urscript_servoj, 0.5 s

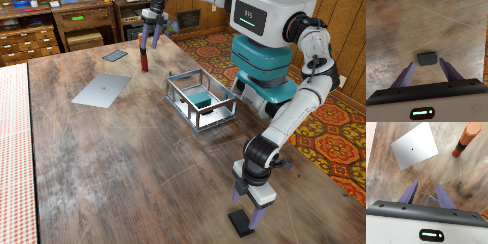R joints 91 62 -78 111 -98 91 118, 496 -298 997, 31 -1 -95, -89 -34 -29, 61. L joints 92 51 -120 38 -66 74 158, 528 575 831, -1 0 -100, 8 100 0, 84. Torso joints 346. Base. Camera 871 855 1522, -34 -68 -65, -90 44 0
servoj([1.5939, 1.0891, -1.3572, 1.9421, -1.7146, 1.5800, 2.0618]) # right
rq_move(134) # right
servoj([1.6001, 0.8912, -2.1002, 0.6547, -1.1458, 1.2891, 2.7598]) # left
rq_move(87) # left
set_torso([0.346])
set_base([0.000, 0.000, 0.0000])

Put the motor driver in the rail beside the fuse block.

servoj([1.5330, 0.8670, -2.0790, 0.5974, -1.1201, 1.2542, 2.7189]) # left
set_base([0.000, 0.000, 0.0002])
